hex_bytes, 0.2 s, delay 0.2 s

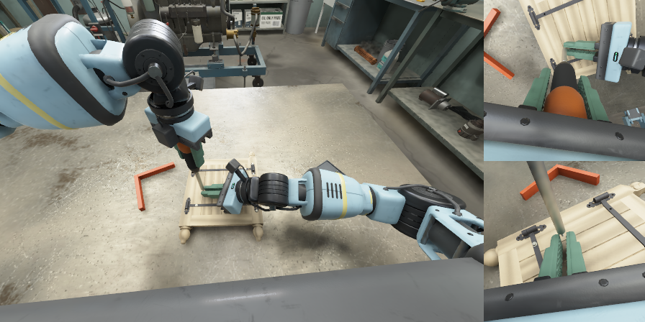R -104 462 247, -86 46 23, 26 0 97, 8. L -115 304 250, -1 100 0, 86 0 -51, 37. Base. Head -5 52. Camera 1267, 0 79 62, 100 0 0

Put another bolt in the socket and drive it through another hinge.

8087FC7D9800800800EB67DF7E57B9800800800FFF800800800800800
